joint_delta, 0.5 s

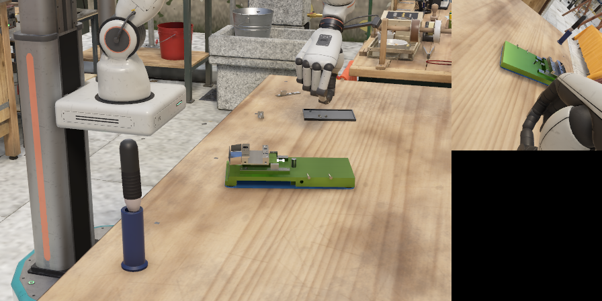R joints -12 32 88 -62 93 95, 645 -10 852, -1 1 -100, -14 -99 -1, 0, tips 25 59 154, 27 75 156, 9 63 95, -14 59 84, -30 58 77. Torso joints 412. Base. Camera 951 -1918 1415, -27 90 -34, 96 29 0

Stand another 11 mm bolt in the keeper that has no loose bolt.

R610456559495362435500t500503499i500498499m500500500r500500499l500500500 B500500500
